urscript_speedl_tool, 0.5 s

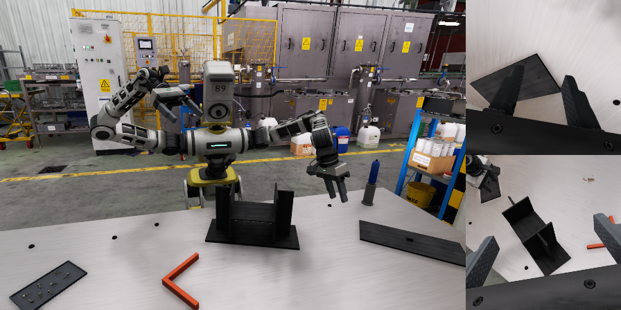R -147 150 792, 70 53 -48, -56 0 -83, 110. L 360 409 735, 33 93 -15, -30 26 92, 44. Base. Camera 570, 0 34 94, 100 -1 0

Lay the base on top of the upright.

speedl(in_tool([0.000, 0.000, 0.000, 0.00, 0.00, 0.00]), a=5) # right
rq_move(0) # right
speedl(in_tool([-0.166, -0.064, 0.156, 0.13, -0.20, 0.69]), a=5) # left
rq_move(152) # left
set_base([0.000, 0.000, 0.000])
